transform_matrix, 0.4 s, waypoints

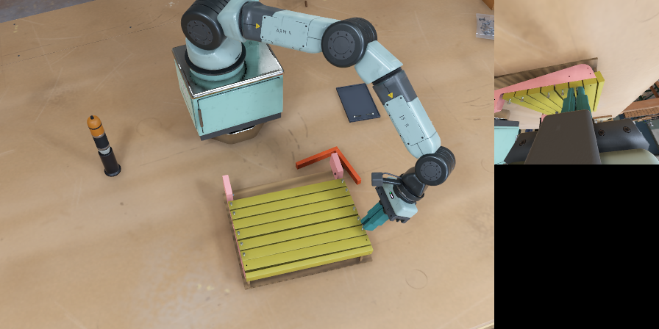R 524 178 88, -7 -55 -83, 99 -12 0, 6. Camera 1105 -281 1219, -60 17 -78, 33 94 -5
matrix: 0.099 0.993 -0.068 0.524 0.823 -0.120 -0.555 0.178 -0.559 -0.001 -0.829 0.088; gripper: 0.006

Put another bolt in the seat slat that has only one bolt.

matrix: 0.099 0.993 -0.069 0.524 0.823 -0.120 -0.555 0.178 -0.559 -0.002 -0.829 0.084; gripper: 0.005
